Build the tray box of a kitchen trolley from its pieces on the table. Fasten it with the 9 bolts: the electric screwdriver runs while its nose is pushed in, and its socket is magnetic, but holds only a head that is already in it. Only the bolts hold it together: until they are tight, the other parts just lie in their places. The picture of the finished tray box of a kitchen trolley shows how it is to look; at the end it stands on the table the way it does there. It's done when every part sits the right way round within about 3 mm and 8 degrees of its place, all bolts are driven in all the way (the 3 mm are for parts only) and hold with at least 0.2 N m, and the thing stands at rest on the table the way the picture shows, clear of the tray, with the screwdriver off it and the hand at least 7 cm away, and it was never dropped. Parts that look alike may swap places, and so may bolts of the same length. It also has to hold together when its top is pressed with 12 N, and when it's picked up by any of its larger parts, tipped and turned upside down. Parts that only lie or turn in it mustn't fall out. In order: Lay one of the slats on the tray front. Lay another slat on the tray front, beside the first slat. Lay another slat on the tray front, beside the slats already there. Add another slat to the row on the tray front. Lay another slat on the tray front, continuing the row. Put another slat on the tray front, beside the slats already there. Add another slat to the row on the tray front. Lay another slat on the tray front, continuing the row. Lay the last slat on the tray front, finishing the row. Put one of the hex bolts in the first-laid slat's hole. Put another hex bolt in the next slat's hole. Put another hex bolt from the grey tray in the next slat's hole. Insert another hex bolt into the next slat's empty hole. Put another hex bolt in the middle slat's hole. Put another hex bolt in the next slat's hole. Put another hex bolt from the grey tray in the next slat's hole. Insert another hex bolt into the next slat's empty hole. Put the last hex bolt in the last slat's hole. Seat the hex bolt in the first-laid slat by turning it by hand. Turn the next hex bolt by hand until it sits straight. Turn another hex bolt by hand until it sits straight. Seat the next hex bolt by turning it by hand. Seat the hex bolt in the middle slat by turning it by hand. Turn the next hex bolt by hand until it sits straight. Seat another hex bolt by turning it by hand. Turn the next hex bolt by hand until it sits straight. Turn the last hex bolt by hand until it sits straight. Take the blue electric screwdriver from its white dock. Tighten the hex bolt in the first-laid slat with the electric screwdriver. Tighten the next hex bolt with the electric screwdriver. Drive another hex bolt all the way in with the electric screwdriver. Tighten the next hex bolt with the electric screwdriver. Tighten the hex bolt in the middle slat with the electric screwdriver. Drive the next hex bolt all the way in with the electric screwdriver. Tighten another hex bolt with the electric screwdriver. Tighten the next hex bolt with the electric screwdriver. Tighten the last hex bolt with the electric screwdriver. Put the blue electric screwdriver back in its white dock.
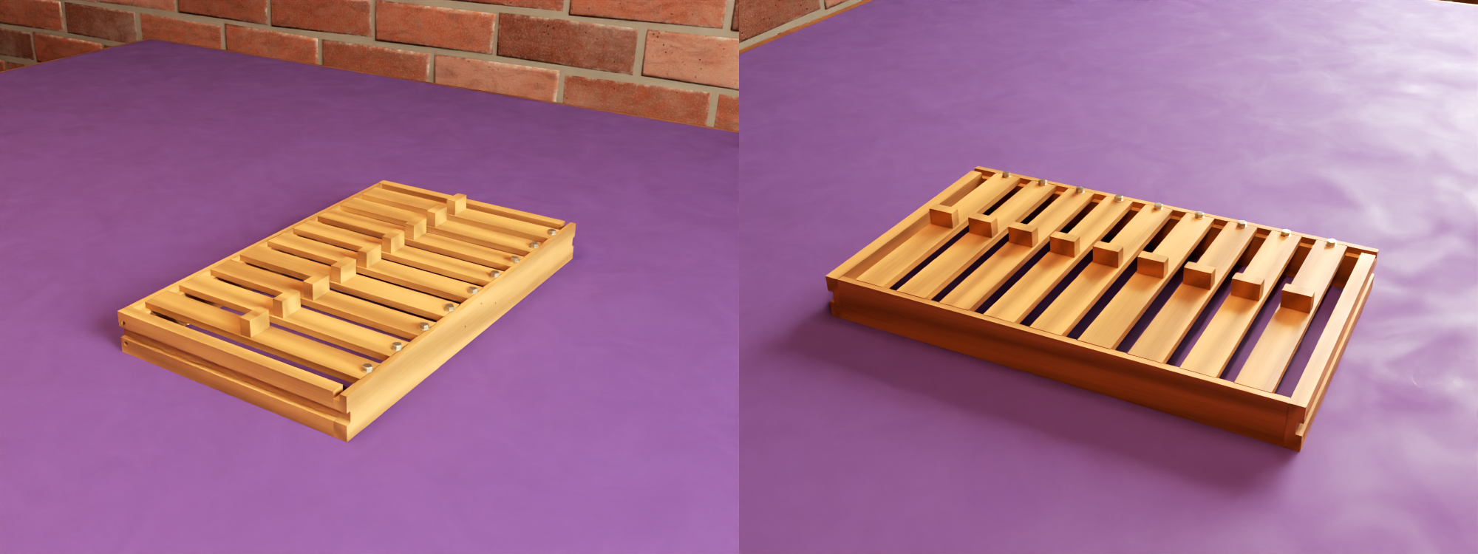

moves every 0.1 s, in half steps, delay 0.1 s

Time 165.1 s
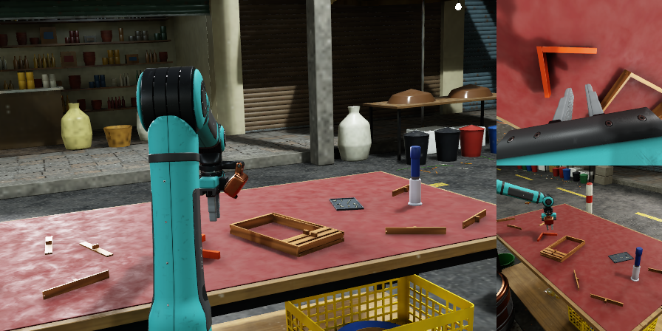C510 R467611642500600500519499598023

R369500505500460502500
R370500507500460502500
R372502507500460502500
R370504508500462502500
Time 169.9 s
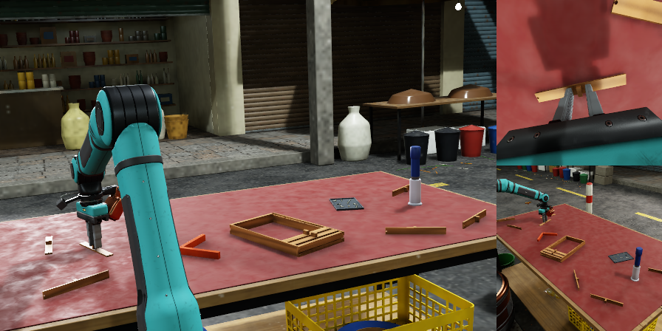C510 R380629647499600500433500574023

R500498497500500500476
hold
hold
hold
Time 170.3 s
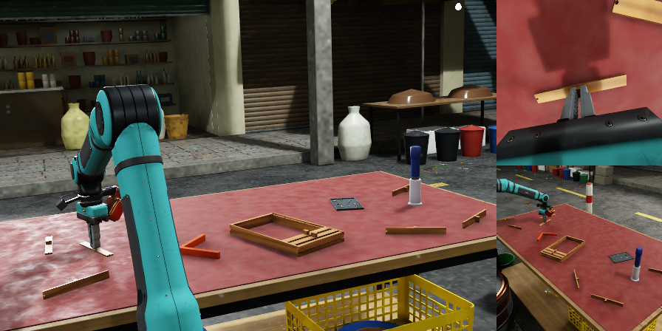C510 R380629647499600500433500574006

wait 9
R501494499
R503482500
R511468499500496500500
R537462498500490500500
R566464495500482500500
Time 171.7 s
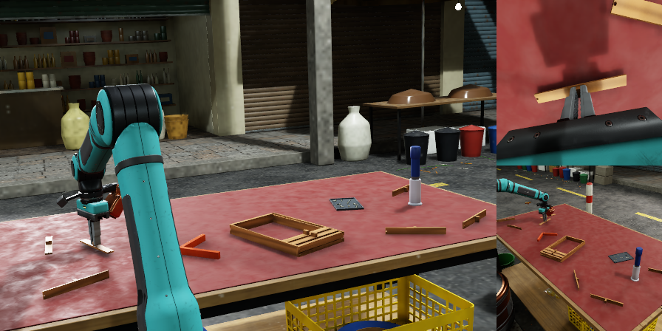C510 R381626647499600500432500574006

R595472496500474500500
R610480494500468500500
R619486494501466499500
R623488492502464499500
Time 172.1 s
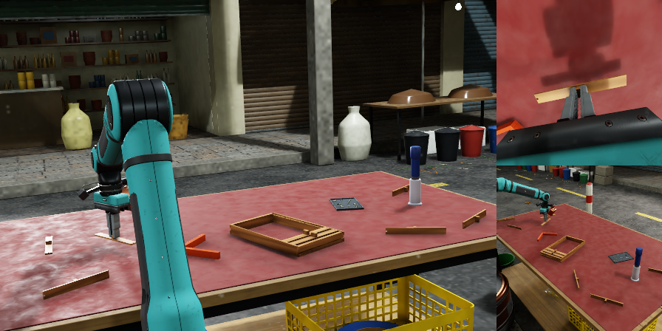C510 R398622647499600500421499561006

R624490493502464499500
R627492493500464500500
R626492495500464500500
R624490494500464500500
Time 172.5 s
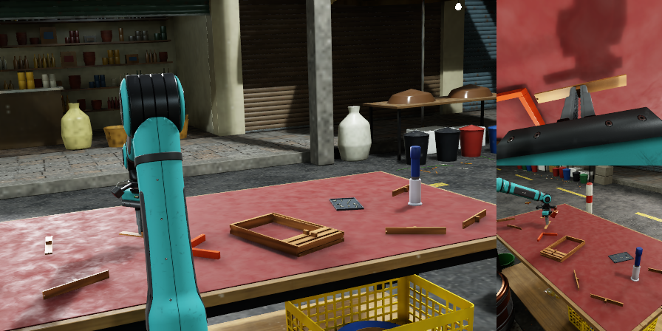C510 R420620646498600500409498542006

R624490494502464499500
R625490493502464499500
R627490493499464498500
R626490494500464498500
